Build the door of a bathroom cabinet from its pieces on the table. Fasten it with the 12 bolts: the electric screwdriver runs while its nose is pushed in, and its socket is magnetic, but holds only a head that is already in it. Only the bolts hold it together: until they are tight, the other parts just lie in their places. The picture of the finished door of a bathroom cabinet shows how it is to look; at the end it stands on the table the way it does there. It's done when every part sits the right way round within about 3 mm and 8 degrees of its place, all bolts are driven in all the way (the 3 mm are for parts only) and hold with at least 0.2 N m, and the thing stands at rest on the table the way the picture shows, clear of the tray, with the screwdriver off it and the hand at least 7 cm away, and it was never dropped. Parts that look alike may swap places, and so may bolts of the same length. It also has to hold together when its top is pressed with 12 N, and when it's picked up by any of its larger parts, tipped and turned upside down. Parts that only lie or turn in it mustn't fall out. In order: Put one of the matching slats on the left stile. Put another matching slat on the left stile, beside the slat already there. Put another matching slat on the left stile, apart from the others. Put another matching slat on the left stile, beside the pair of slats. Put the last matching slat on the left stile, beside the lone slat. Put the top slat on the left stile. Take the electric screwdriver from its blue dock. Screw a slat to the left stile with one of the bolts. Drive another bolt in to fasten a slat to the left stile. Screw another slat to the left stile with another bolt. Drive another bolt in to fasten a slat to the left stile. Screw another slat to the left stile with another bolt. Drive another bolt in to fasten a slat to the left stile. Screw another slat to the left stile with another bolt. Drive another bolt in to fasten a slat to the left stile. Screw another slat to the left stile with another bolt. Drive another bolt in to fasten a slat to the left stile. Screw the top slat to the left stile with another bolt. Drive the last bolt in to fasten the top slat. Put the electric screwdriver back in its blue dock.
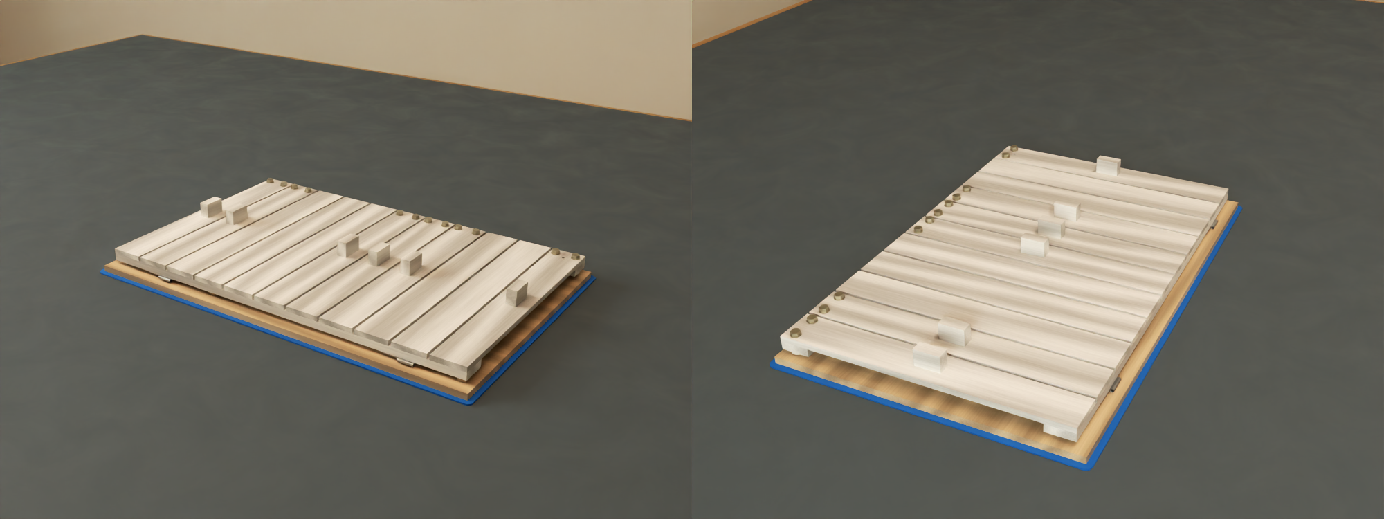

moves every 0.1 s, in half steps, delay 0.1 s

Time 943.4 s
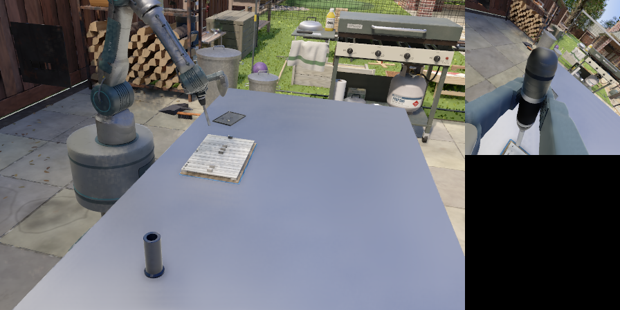C527 R474618630505541591595469509026e409525599

R488514612491482478500
R490516610492480477500
R493518611493480477500
R494522610494480477500
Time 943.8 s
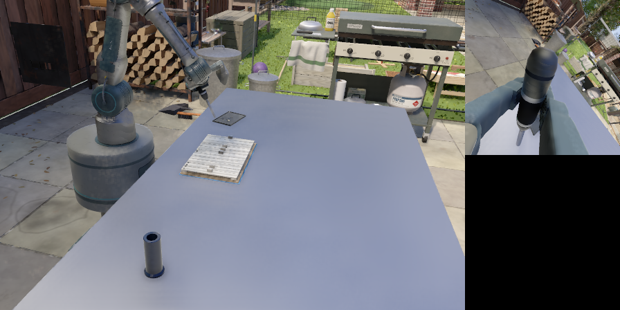C527 R472622653499547588586456524026e406524605

R492524607494480475500
R490528602496478473500
R488528598496476472500
R490534588497476472500
